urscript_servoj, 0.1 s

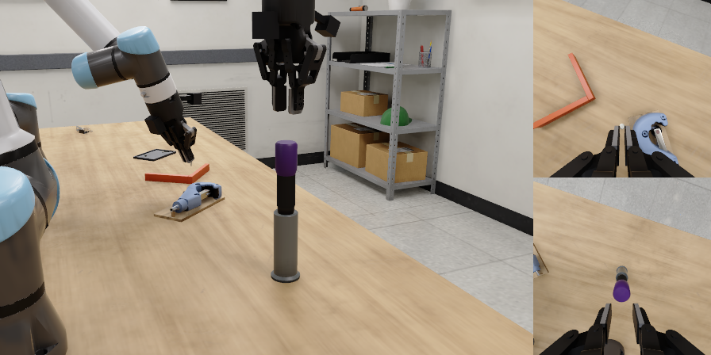R joints -10 -12 109 96 90 -27, 476 -357 1056, 0 0 -100, 30 -96 0, 28. L joints 33 7 128 149 109 56, 431 114 868, 36 15 -92, 42 -91 2, 6. Camera 148 -1066 1163, 37 89 -29, 92 -38 0
servoj([-0.1732, -0.2156, 1.8951, 1.6794, 1.5714, -0.4736]) # right
rq_move(170) # right
servoj([0.5734, 0.1240, 2.2401, 2.5971, 1.8993, 0.9764]) # left
rq_move(237) # left

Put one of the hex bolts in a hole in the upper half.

servoj([-0.1745, -0.2160, 1.8954, 1.6794, 1.5695, -0.4750]) # right
servoj([0.6818, 0.2265, 2.1897, 2.6525, 2.0049, 1.0449]) # left
rq_move(255) # left
